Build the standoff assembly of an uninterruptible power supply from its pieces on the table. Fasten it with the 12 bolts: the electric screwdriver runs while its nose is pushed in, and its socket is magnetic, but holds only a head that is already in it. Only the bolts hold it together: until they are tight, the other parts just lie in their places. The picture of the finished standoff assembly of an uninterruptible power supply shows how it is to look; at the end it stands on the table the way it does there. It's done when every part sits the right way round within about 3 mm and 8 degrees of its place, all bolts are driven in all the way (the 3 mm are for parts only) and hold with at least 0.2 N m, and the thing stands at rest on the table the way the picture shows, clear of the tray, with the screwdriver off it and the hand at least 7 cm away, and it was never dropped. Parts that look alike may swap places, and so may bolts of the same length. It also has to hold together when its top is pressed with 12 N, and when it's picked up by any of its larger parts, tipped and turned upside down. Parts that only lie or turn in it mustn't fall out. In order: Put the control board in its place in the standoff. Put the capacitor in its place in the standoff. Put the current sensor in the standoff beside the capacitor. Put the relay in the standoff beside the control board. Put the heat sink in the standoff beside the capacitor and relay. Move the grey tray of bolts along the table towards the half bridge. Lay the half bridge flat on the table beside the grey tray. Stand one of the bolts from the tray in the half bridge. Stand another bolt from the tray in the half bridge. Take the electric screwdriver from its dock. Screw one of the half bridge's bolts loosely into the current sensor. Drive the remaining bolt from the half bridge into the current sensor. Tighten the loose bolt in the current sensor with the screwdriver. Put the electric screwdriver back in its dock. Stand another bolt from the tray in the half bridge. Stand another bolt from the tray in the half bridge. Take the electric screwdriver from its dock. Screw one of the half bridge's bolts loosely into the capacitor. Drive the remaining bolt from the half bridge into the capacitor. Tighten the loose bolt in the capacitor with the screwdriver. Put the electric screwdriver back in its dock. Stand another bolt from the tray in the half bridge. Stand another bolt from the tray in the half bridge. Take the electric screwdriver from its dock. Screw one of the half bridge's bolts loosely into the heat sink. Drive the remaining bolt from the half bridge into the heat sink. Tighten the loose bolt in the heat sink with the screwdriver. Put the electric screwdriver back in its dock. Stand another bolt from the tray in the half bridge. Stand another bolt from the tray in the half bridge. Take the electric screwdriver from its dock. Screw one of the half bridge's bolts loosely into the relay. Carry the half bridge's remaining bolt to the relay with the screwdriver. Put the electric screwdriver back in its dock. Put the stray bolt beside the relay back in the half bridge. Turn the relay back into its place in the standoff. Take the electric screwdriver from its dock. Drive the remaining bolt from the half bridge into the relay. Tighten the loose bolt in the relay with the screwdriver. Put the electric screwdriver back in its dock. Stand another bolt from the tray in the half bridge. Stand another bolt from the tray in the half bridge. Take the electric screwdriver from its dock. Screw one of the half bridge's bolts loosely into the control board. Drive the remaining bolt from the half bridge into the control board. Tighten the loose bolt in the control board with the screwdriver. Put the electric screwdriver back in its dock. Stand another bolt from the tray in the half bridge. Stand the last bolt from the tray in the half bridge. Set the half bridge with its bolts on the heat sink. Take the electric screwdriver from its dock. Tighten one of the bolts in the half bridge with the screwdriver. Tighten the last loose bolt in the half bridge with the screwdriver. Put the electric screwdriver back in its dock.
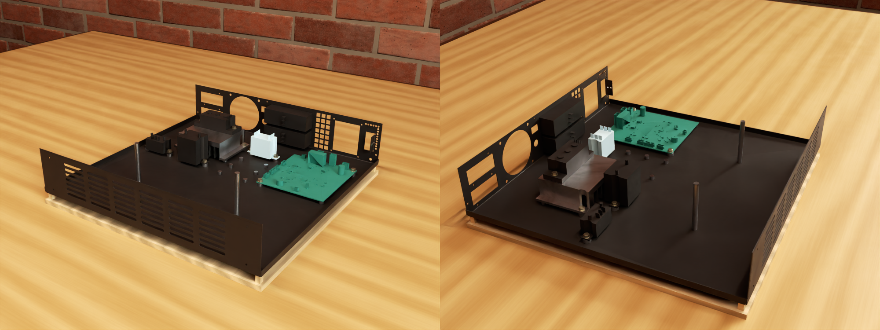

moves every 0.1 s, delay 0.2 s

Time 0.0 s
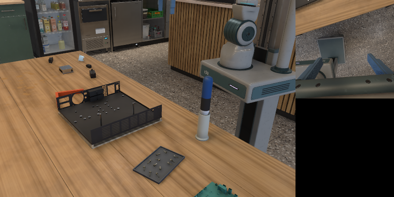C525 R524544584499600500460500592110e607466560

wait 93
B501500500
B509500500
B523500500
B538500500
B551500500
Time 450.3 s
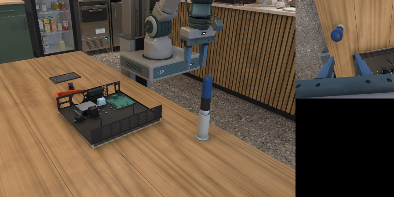C525 R537572462497600504413499451046e546489544

R459513540506513504500
R459513540506513503500
R459513540506513503497
R459512541506513502507
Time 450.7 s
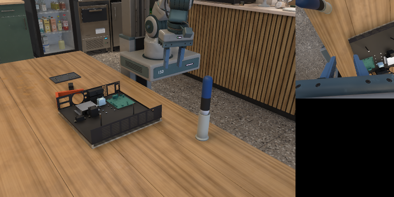C525 R523577476494599511406498466042e543484549

R460513540506513502500
R460514539507514502500
R461515539507514502496e492502494
R463514539507513501500
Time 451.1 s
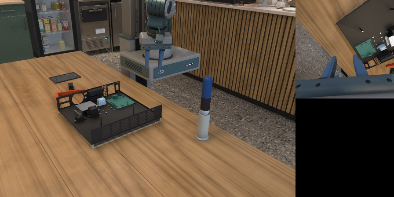C525 R504583494494597522401497486039e538481551

R464514539507512501500
R463514539507513500500
R463516539506513500497
R462515539506513500507e484509482
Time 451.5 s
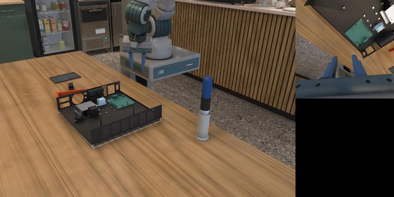C525 R488589511498595532400496505035e534482548

R462514539507513500500
R462513539507513499500
R461513540506513499496
R460514540506513499500
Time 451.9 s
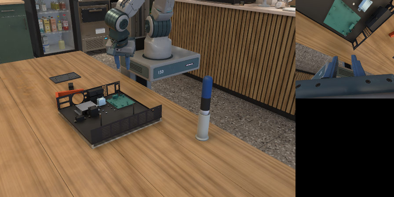C525 R473595527505591540403495523032e526485541

R461514538506513499500e465521476
R462514538506513498500
R463513539506512498497
R462513539506512498500
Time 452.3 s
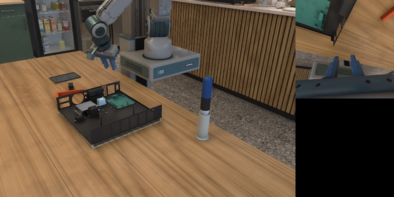C525 R459600541514588546408494538028e513492532

R461513538506513498500
R461513538506513497500e448530491
R462513538505513496496
R462513537505512497500
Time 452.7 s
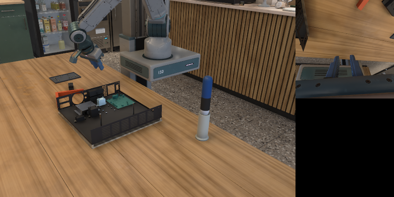C525 R443606557525583549416493554025e494502526

R461513537505512497500
R461513536505513496500e446537512
R461513537504513496497
R463513537504513496507
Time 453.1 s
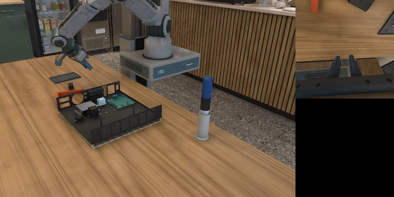C525 R426612574540577550428493569021e471515527

R464512538504512495500
R463513539504512495500
R462513539504513495496
R462513538503513495500e456545548
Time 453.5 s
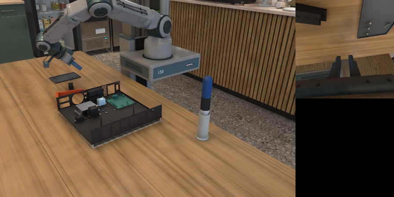C525 R410617589554571545442493581018e450530536

R465514535502512495500
R472516527502509496500
R482517517502506498500
R491516506501503499500
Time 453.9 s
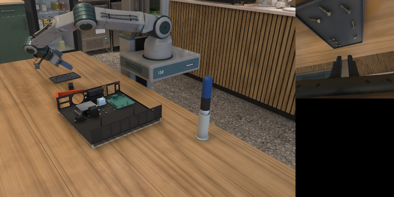C525 R395622605567564538456493590014e431548555

R497511501500501500500
R500505500
hold
R500500500
